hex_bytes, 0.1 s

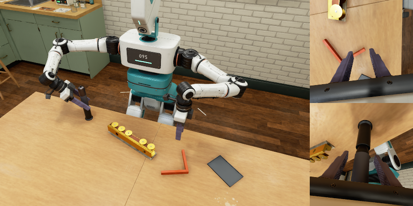R -382 780 926, 60 78 17, -28 0 96, 72. L 135 751 675, 0 100 0, 34 0 94, 45. Base. Camera 895, 1 64 77, 100 -2 0

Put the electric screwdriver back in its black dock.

7FC7FF7D9800800800708800800800800800800A61800800800
